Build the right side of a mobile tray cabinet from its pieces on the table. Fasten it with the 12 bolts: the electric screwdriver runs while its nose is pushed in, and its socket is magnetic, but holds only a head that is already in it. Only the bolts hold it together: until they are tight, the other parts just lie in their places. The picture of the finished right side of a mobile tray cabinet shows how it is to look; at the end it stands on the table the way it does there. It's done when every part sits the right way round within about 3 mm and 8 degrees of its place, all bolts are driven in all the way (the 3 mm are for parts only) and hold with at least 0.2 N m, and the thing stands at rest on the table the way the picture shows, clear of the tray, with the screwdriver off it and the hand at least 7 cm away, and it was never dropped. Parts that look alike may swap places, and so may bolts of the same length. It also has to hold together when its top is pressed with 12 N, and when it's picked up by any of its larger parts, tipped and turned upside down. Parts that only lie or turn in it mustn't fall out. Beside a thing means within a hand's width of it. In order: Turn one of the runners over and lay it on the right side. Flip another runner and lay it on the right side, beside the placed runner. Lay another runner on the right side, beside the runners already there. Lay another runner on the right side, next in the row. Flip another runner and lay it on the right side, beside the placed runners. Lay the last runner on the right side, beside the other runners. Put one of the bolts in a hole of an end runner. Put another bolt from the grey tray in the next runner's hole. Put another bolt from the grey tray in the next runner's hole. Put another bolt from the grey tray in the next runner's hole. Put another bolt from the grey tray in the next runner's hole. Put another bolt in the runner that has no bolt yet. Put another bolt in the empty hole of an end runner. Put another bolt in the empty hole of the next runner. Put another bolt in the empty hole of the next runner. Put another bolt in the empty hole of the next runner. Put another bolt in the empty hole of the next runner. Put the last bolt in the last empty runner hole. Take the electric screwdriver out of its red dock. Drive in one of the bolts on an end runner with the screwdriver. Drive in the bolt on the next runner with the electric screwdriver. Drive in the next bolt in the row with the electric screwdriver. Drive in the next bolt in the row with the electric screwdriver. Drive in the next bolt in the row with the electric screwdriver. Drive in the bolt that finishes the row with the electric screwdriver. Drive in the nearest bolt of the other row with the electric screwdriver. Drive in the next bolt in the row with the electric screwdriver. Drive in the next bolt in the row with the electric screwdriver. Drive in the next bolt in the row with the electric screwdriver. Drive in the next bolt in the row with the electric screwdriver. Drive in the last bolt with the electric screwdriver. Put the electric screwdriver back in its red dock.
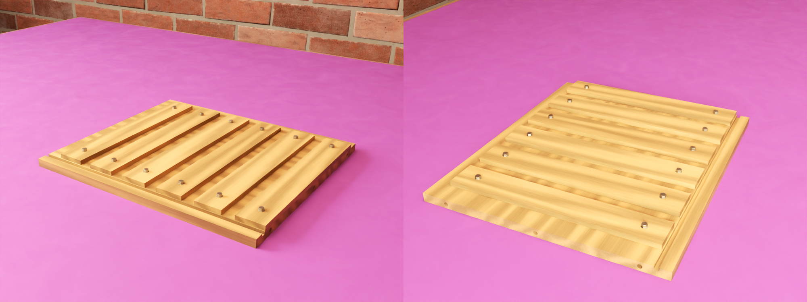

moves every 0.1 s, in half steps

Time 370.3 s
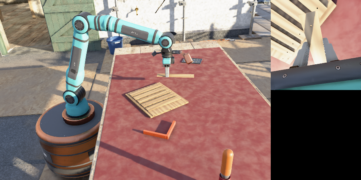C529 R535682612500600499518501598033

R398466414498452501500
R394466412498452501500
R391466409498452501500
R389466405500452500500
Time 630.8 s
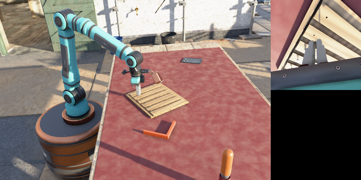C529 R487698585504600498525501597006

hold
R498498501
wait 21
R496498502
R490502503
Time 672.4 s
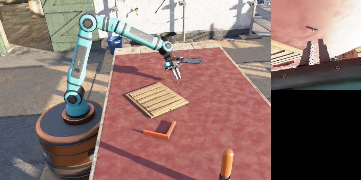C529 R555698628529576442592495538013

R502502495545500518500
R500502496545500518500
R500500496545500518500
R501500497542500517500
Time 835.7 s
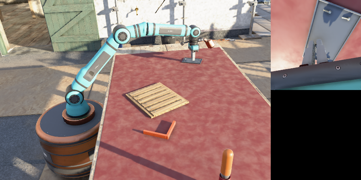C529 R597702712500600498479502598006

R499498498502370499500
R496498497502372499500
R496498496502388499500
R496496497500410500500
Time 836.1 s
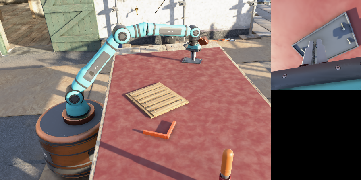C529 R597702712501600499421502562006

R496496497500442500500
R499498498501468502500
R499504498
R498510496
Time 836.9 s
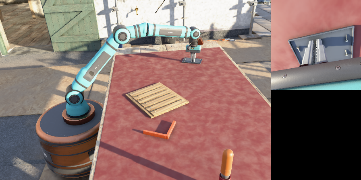C529 R597705712500600499408501539006

hold
R499500498500500500514
R499498498500500500504
hold
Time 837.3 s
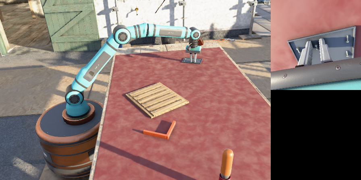C529 R597706712500600499408501540018

R497498499
R497496499
R498490501502500499500
R500480504505500497503
R504468513516500492500
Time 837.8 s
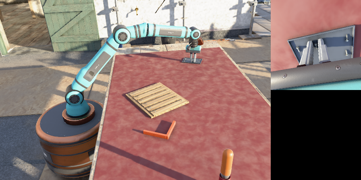C529 R597706712500600500408501540013

R505460520527500487500
R506460522529500486500
R503468516525500488500
R504478512518500491500
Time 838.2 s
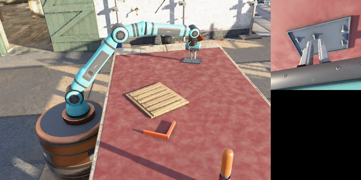C529 R598700715507599513408501540013

R503488505511500495504
R499492503
R498496501504500498497
hold
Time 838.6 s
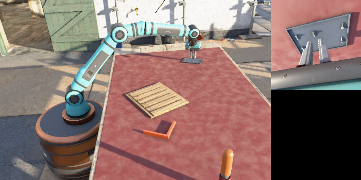C529 R599699716509598518408501540014

hold
hold
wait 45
R498498496504500500500
R497498495512500496503
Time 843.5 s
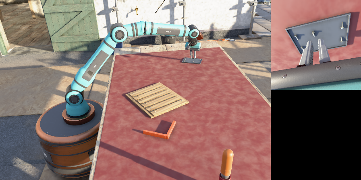C529 R599699716509598519408501540015

R498500492522500491500
R497500490533500486495
R497500490540500482500
R496500488544500481500
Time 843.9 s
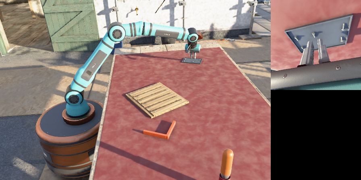C529 R598700715514594532408500539012

R496500491546500480500
R496502493548500479500
R497504495548500479500
R497506495548502479500
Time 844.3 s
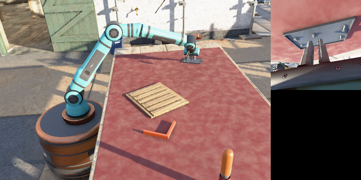C529 R598701714524579557408500539012

R497508495542502481500
R497508495536502482500
R497508495525500488500
R498508496516500492500
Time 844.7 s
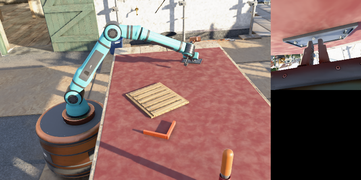C529 R598703714530566569408500540012

R499508498
R500506500
R500504500
R500502500
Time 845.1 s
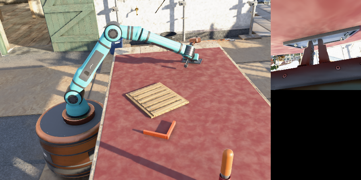C529 R598704714531563571408500540012

hold
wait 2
R498500501500500500488
hold
hold
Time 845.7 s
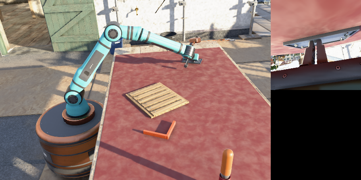C529 R598704714531563572408500540006

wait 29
R498494496
R496484491498500501500
R486472471495500503500
R474458448490502503500
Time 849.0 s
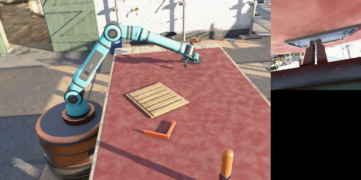C529 R597703712530564571408500540006

R463452420487502504500
R455454400483502506500
R449460383480502510500
R446466373478504511500
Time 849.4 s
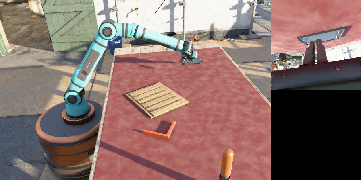C529 R591696696529570565409501541006

R445474366477504511500
R445480362477504511500
R443488361475504512500
R442490359475504512500
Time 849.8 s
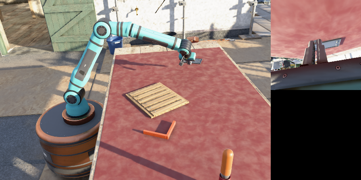C529 R584693678527578556410500543006

R444492363475504512500
R446494364477502511500
R448498363477502511500
R447500361477502511500
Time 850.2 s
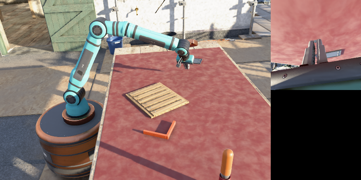C529 R575692653522587544410501544006

R446502359477504511500
R443504357475504512500
R441506357476504514500
R442506359476504514500
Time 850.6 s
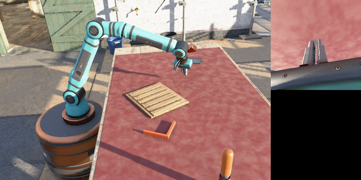C529 R566693631517593533411500546006

R442504359478504513500
R441500357477504511500
R440500356475504512500
R440500356475504512500
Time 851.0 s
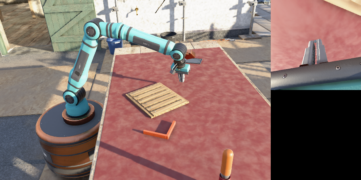C529 R558694609512597521412500548006

R444502360476502514500
R447504366478502513500
R452510379479502512500
R455516391481502512500
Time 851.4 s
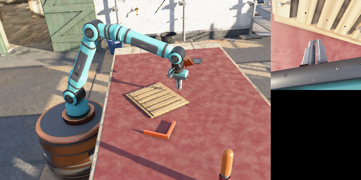C529 R551694590506599511413500549006

R466520417484502508500
R477520444489502505500
R488516470
R493508486496500502500
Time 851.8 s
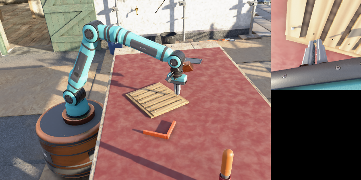C529 R546698579503600504413500550006

R496502493
hold
hold
R498498501
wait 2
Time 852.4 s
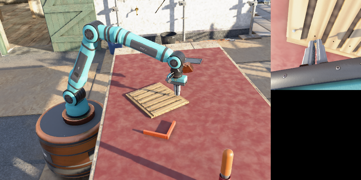C529 R546698578502600504413500549006

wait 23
R494500496
R491504491
R489508487
R493508490
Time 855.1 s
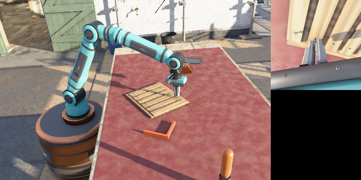C529 R545700577502600504413500549006

R497506495
R499504498
hold
R497502499498500501500
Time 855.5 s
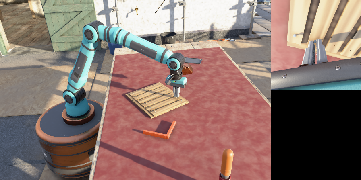C529 R545700576502600504413500549006

R497502499491500504500
R497502499482500509500
R498502501472500516500
R502500504465500519500
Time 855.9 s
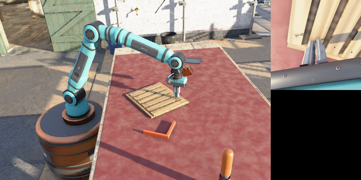C529 R545701576497600495413500549006

R502502504460500522500
R503502505458500523500
R503500505458500523500
R503500505460500522500
